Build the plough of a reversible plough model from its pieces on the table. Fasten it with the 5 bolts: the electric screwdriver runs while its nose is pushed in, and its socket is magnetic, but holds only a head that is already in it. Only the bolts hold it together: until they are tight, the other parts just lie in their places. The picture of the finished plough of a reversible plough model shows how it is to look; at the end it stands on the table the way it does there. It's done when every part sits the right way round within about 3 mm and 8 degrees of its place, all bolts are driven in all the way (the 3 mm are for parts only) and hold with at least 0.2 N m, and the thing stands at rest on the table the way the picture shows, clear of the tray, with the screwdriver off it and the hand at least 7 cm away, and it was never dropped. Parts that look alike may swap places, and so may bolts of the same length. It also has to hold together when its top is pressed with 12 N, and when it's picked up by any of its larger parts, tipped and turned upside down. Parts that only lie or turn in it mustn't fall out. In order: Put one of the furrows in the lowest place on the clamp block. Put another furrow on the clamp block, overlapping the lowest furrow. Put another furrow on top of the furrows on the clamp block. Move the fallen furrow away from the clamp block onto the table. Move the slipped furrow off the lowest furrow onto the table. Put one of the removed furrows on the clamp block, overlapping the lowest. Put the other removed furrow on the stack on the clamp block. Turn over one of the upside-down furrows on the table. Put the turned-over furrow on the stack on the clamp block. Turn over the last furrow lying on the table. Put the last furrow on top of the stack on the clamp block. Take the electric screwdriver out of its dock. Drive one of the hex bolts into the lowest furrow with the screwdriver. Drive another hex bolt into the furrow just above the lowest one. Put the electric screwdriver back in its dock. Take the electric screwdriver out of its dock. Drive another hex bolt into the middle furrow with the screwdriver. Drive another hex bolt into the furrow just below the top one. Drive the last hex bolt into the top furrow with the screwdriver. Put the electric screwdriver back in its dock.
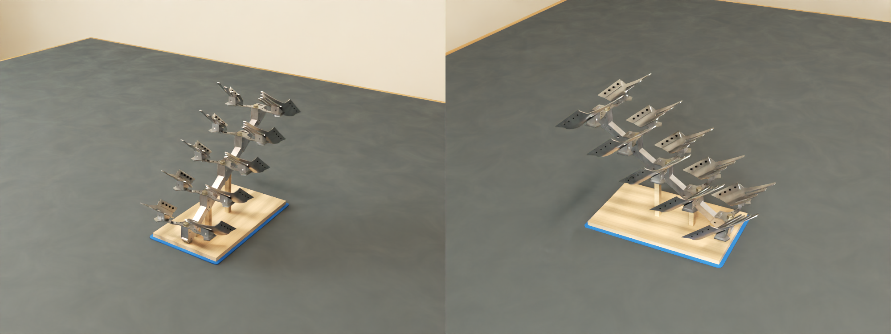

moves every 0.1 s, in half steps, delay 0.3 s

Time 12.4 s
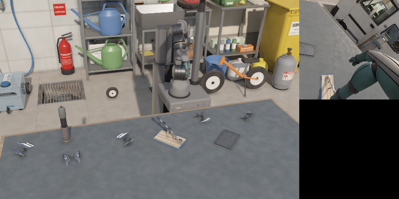C531 R547679622499600502526502404081t513490603i518589604m503589605e552656720

R499500498
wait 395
B500497500
B499487500
B497473500
B495459500
B494447499
B493440499
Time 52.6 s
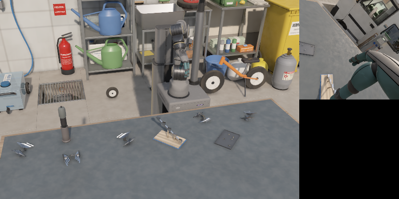C531 R545679622499600502526502404081t513490603i518589604m503589605e550656719

B493438499
B494442500
B495449500
B496459500
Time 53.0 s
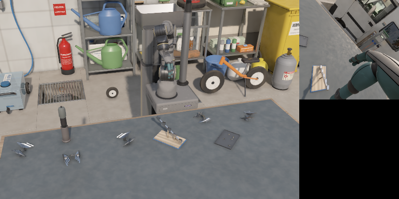C531 R522679618499600502526502403081t513490603i518589604m503589605e530656716

B497473500
hold
hold
hold
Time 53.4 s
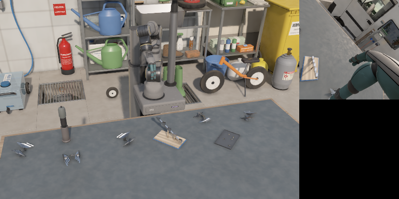C531 R502679615500600502526502403081t513490603i518589604m503589605e509656713

hold
hold
hold
hold
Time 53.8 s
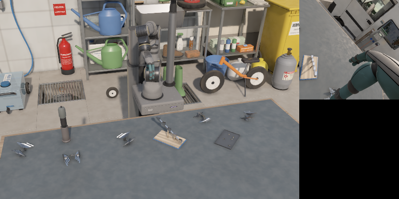C531 R502679615499600502526502403081t513490603i518589604m503589605e506656712

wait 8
R498506494
R494518487502498501500
R487542477505494503500
R480568464507490504500
R473590454510488506500
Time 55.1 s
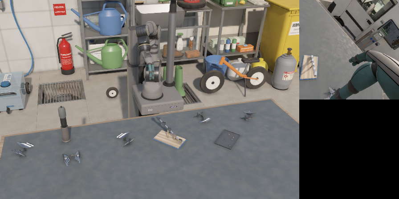C531 R502679615499600502526502403081t513490603i518589604m503589605e506656712

R469604446512486505500
R466610443512486507500t500501500i500499500m500499500
R461612442512486507500
R461614440510486507500t500504501i500495501m500495500
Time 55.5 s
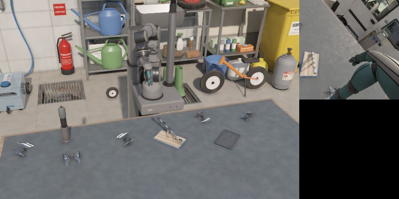C531 R499688610497600505530506405081t513490603i518589604m503589605e506655708

R461614440510486507500t500506501i500494501m500495500
R463614440510484507500t500511501i500490501m500491500
R461614440510486507500t500513500i500488500m500488500
R460612438510486507500t500511500i500489500m500488500
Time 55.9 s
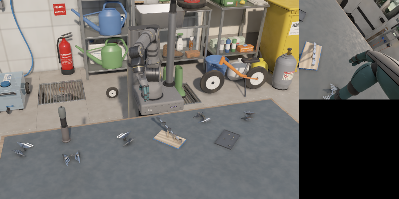C531 R493705602493599512537513408081t513491604i518587605m503588605e505655696

R462610438512486507500t500511500i500489500m500488500
R462610438512484507500t500513500i500488500m500488500
R464612439510484506500t500513500i500488500m500488500
R465612441510486506500t500511500i500488500m500488500
